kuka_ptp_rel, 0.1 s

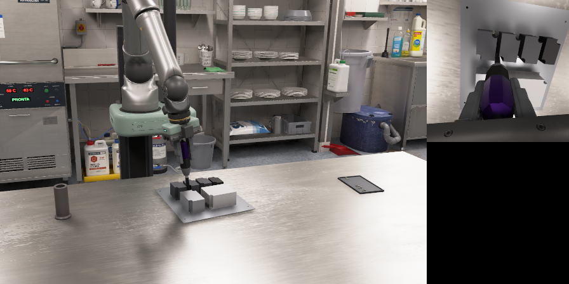R joints 15 37 22 116 -11 30 -5, 495 61 150, 0 13 -99, -32 94 13, 31. Torso joints 584. Base. Camera 1755 -285 595, -90 31 -29, 32 95 2

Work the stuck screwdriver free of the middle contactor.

PTP_REL {A1 -1.36, A2 -0.22, A3 -0.88, A4 0.18, A5 -0.59, A6 -0.13, A7 1.21}
GRIP(1.4)
